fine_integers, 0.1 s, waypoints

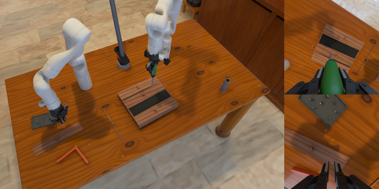R 341 -542 873, 11 0 -99, -54 84 -7, 12. L 381 41 1074, 1 -1 -100, 50 -87 1, 39. Camera 1078 -391 1966, -51 27 -82, 45 89 1
34129,-54191,87339,-8682,29065,-567,1215,38067,4121,107397,30245,8111,166,3868

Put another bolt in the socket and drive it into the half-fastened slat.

30853,-58357,87014,-1800,30071,-889,1515,38045,4150,107519,30300,8132,88,0
